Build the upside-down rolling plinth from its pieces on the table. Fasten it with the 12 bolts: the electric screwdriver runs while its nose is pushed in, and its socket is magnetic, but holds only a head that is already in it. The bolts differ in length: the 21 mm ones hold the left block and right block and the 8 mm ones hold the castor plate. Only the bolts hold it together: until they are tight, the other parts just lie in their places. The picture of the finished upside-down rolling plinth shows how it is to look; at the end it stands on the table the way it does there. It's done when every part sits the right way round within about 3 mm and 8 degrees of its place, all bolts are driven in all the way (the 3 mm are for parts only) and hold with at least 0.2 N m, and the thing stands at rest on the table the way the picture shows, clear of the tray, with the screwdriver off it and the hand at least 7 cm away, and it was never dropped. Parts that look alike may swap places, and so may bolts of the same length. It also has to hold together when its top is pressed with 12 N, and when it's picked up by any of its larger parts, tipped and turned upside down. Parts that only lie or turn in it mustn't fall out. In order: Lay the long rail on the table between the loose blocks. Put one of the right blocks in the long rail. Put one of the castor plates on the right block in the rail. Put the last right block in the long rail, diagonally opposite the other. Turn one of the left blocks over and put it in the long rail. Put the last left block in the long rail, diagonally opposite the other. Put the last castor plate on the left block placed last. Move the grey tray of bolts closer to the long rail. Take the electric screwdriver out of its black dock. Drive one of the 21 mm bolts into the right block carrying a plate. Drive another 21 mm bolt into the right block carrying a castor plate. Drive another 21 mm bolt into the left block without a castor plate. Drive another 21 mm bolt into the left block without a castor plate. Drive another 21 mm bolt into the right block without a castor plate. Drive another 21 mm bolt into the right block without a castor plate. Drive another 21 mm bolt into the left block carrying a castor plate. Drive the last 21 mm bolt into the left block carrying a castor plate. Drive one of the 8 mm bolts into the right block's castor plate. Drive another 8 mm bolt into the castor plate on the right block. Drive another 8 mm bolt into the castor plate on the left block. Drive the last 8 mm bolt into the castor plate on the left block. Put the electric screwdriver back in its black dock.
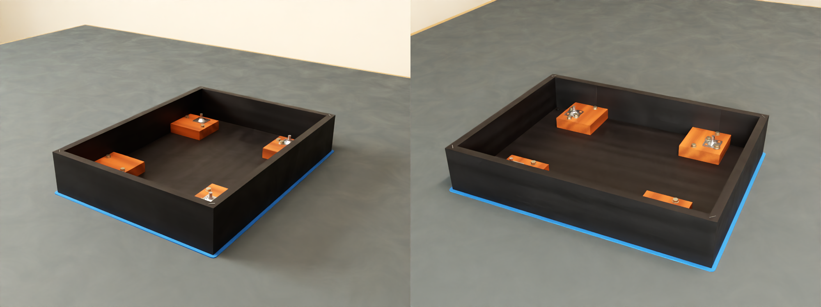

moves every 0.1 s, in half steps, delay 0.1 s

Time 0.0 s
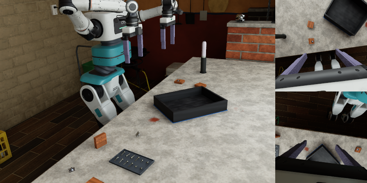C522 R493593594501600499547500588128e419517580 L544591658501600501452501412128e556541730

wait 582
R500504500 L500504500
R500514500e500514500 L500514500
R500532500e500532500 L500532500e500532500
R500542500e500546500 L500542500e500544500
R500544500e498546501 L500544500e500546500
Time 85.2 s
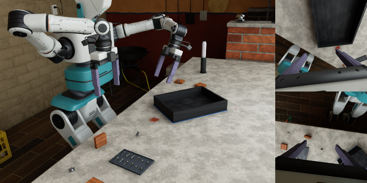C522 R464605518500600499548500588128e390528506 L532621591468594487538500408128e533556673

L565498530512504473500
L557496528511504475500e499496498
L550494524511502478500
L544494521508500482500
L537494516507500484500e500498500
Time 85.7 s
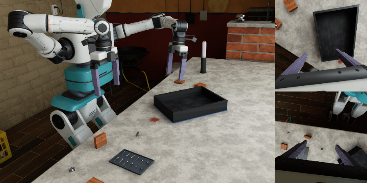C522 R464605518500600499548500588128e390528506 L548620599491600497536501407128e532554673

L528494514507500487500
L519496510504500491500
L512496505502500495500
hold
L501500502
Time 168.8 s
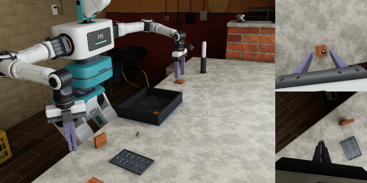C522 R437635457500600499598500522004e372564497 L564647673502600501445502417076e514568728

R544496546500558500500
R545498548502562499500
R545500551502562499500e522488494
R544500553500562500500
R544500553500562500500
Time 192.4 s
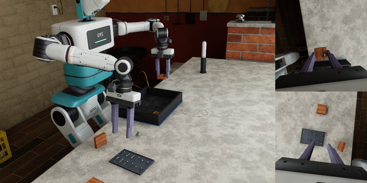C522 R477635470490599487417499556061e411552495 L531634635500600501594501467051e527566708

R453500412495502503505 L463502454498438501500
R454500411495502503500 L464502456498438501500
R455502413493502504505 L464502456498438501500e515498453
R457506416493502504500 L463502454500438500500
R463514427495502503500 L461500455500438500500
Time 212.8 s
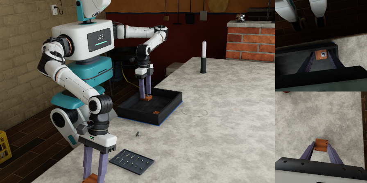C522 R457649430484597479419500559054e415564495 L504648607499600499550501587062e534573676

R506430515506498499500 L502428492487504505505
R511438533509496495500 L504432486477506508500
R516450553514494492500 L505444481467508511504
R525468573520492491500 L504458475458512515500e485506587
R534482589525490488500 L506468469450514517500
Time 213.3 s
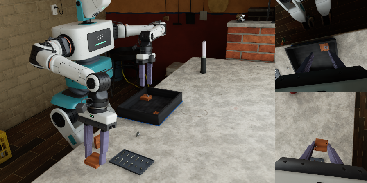C522 R461634442491599489416498555054e408556494 L505631603489596474555528579067e532570693

R533490596529490486500 L508472466445514517500
R532490597531490485500 L510472465443512516503
R533488599530488483500 L510470465442512515500
R531488600529488482500 L510468465442512515505
R531486600530488481500e474502499 L511466466441510513500
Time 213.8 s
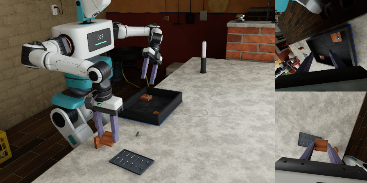C522 R470631469505599515411498545054e400556494 L508623593470566431555571544071e523579714

R534486600530488481500 L512464468440508511500
R537490603528488480500 L514464472441506510500
R537492603528488480500 L514464476443504509503
R539488602528490480500 L510468481450504505500
R543482600527490478500 L508476486459502505500
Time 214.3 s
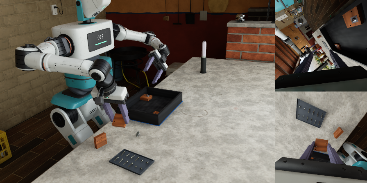C522 R480627498520589541406505534054e395559493 L511613586462520410549587499074e515594719

R543482600526490476500e495508498 L506482490471502505500
R540484599526490476500 L504488495483502503500
R539484597526492476500 L501496497491500500500
R538484596526492474500
R538482596525492472500
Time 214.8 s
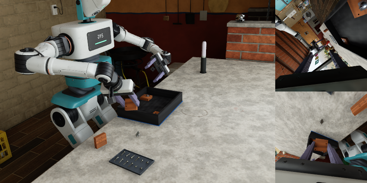C522 R490622525533571563406519528054e394563493 L512611585461505408547587484074e512600717

R537482594525494475500 L498498501
R538484591523494476500
R537484590524494473500
R537482594524494473500e519524501
R537482594524496473500
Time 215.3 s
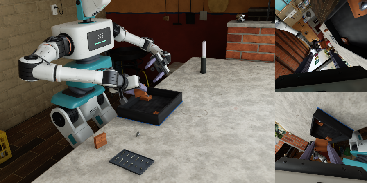C522 R500616551542545578411535528054e398569493 L512611585461505408547587485074e512600717

R536482592521498472500
R536484588520498475500
R531484575518498479500
R524486560514500480500
R515490542510500485500
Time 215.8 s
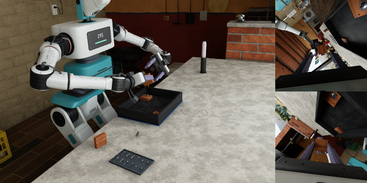C522 R509611573548521585419549533054e406580495 L512611585461505408547587485074e512600717

R508494526507500492500
R504498511
hold
R500500500
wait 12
L501500497
L499502494
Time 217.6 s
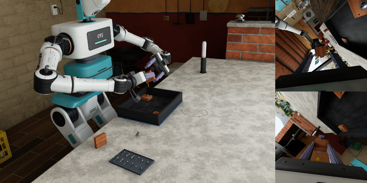C522 R510610577549517586421551535054e407582495 L512611585461505408547587485074e512600717

L496502489
L494500481
L491500475
L490500474
L491500475
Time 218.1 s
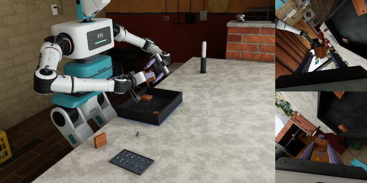C522 R510610577549517586421551535054e407582495 L511611580461505408547587484074e514602713

L492500477
L492500482
L493500488
L496500493
hold
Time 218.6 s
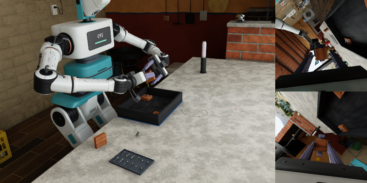C522 R510610577549517586421551535054e407582495 L508611575461505408547587484074e515603709

hold
L500500500500500500466
hold
hold
hold
hold
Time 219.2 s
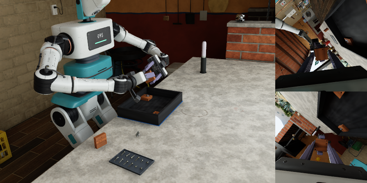C522 R510610577548516586421551535054e407583495 L508611575461505408547587485051e515603709

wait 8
R500500500500500500514
hold
L500500500
hold
hold
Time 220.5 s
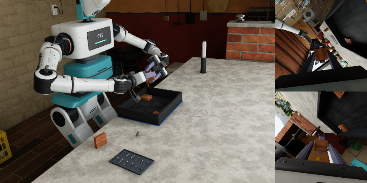C522 R510610577548516586421551535068e407583495 L508611575461505408547587485051e515603709

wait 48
R498500497
R496498493
R491496484
R486492476
R478492464497500499500
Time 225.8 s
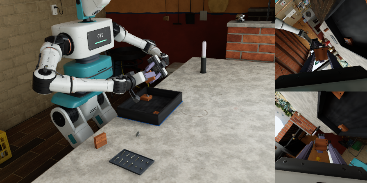C522 R508610574549517586421551535068e404582495 L508611575461505408547587485051e515603709

R472496454493498499500
R464504444485496502500 L499500498502502495500
R456514438476496502504 L497504499500502488500
R449524430463494500500 L495508498502502478500
R445530423454490500500 L490510499504504470500
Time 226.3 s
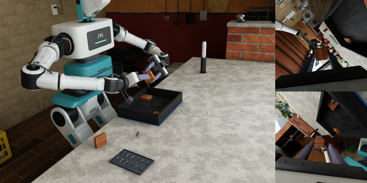C522 R498611559547530583420555525068e392574493 L508612575460508409552584484051e516602709

R445536419449488503500 L488514495506506458500
R446540416446486505503 L486518492507508448500
R445538414444482506500 L484520493507512443500
R444534412445480508500 L483520494507516443500
R443532411446478510500 L483520494508520445500
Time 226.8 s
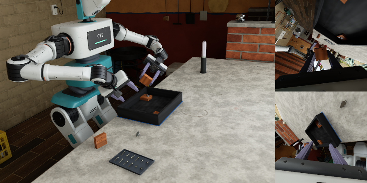C522 R483621536535569564418555486071e384567494 L504616573462531413583553482051e523592706

R439528408446476510500 L483518494510522444500
R438528406448476513500e488484502 L484518495510524444500
R437532409449474515503 L485518494509526447500
R439532413452472516500 L485518494510528448500
R440526414455474518500 L484518493510530448500
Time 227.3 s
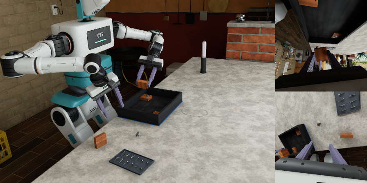C522 R465630511515595529421529445071e380564495 L500622571466557425593507464051e529583696

R449520426461478517500 L485516494511534450500
R461520444471482514500 L485516497513536454500
R477518463480488509500 L486514496514538455500
R487512477490494506500 L486516496513540458500
R494506490495496503500 L484516495514544460500
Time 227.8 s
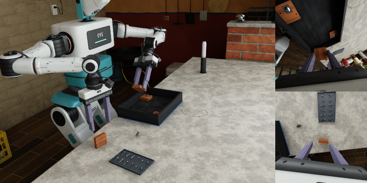C522 R454636495501600502430502429074e379564495 L496626570475578443570474433051e533576679

L482514496515544462500e505462428
R500500500e502496499 L482512496516544463500
L482512496518548467500e493466426
L485512497517550470500
L484518500518548471500
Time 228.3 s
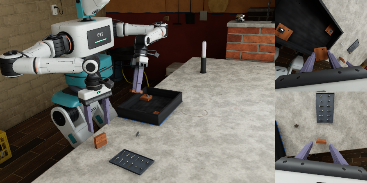C522 R454636494500600501431500428074e379563495 L492630569484593466522470407051e532566659

L485514497519550473500
L484510495521552477500
L485514497523550480500
L487518498521546484500
L490526499517538486500
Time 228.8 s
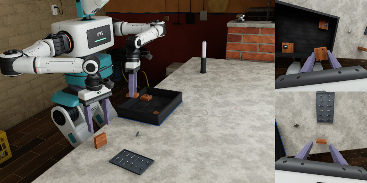C522 R454636494500600501431500428074e379563495 L487634568496599490471490405051e525562639

L491534500513530490500
L493542499509520495500
L494548497505512497500
L497548495
L500542496
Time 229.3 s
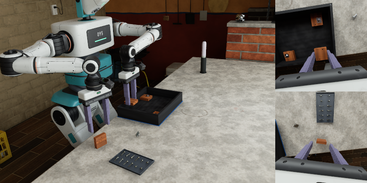C522 R454636494500600501431500428074e379563495 L485645567502600501450502413051e521566632

L502530499
L503518501
L501510502
hold
hold
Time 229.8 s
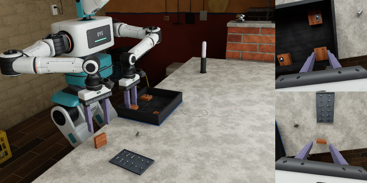C522 R454636494500600501431500428074e379563495 L486651567502600501450501413051e520569632

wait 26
L498502501
L497504504
L496506505
L494510506501500502500
L491512505
L495514503
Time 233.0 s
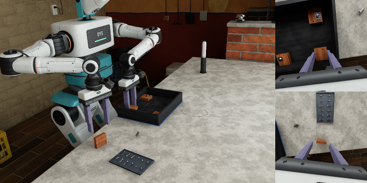C522 R454636494500600501431500428074e379563495 L485653568501600501450501413051e520570632

L497512504500502500500
L498508501
L500506500
hold
hold
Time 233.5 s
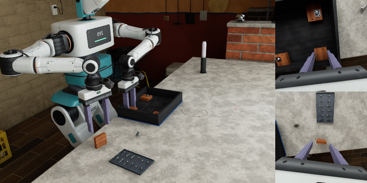C522 R454636494500600501431500428074e379563495 L484654568501600501450502414051e520571632

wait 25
L500506500498500501514
L500506500498500501511
hold
L500506500500500500500
hold
hold
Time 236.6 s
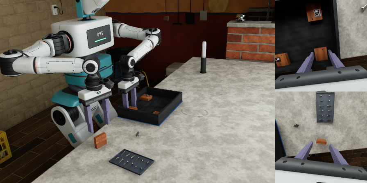C522 R454636494500600501431500428074e379563495 L484655569501600501450502413062e520571632

hold
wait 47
R500504500
R497512499
R497522499
R498534501
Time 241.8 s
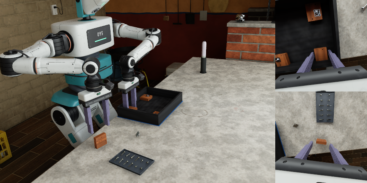C522 R454639494500600501431500428074e379563495 L484655568501600501450501413062e520571632

R500542500
R501544497
R499542498
R499536498
R499526498
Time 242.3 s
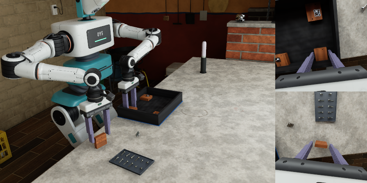C522 R454650493500600501431500428074e381566495 L484655568501600501450501413062e520571632

R500516500
hold
R500502500
R500500500500500500469
hold
hold
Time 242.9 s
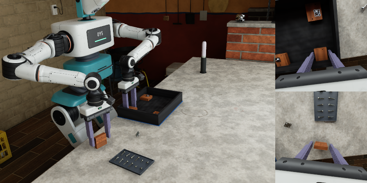C522 R453652493500600501431500428074e381566495 L484655568501600501450501413062e520571632

hold
hold
hold
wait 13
R501496502 L500498500
R501488502 L501488502
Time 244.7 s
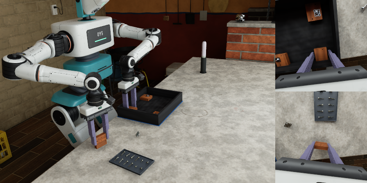C522 R454652494500600501431500428054e381566495 L484655568501600501450501413062e520571632

R501474502 L501474502
R502458503 L502460499
R507448508502496499500 L504444500499500503500
R514442517505490497500 L507428505497502506500
R524444535509484495500 L516420507495504512505
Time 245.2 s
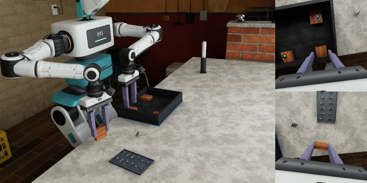C522 R455640496501600503434503425054e380564495 L485642569499600500449499414062e523564635

R538454552513478490500 L527424512493504520500
R546466566516472488500 L539432512489506529500
R549476578517466486500e525492495 L553440512487508537500
R549478583518464483500 L560444512485510543506
R552476583519464480500 L562444516483510544500
